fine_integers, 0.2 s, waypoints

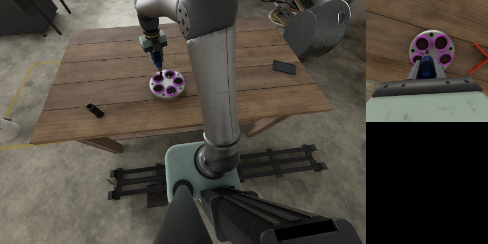R 555 200 179, 0 0 -100, 34 -94 0, 33. Base. Camera -9 142 630, 40 -5 -91, -13 -99 0
55480,19999,17907,30928,5395,-19,3325,0,0,0

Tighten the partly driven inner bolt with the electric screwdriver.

55470,19972,17056,30908,5387,-45,2326,7,49,-1
